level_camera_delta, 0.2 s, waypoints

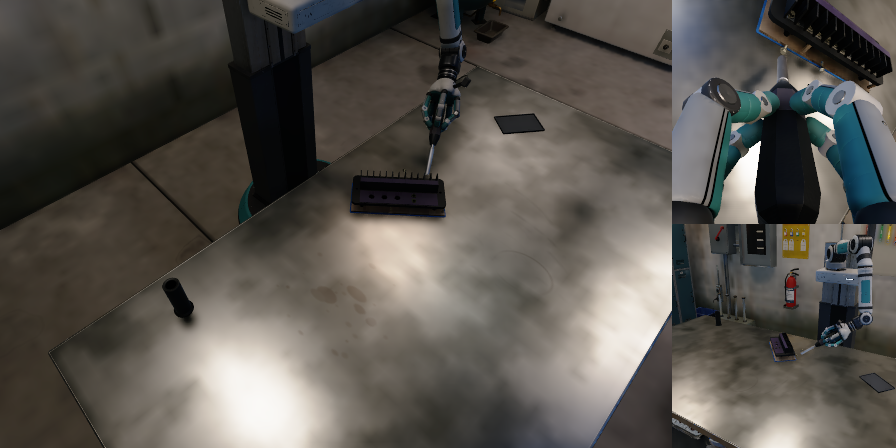R 309 870 1142, -23 53 -81, -88 25 41, 26, tips 0 -20 145, 20 -6 145, 12 18 146, -13 18 146, -21 -6 145. Base. Camera 973, -1 76 65, 100 1 0

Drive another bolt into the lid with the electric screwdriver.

R500499501501500500485t498523485i468507477m468472466r527466462l537519467 B500500500
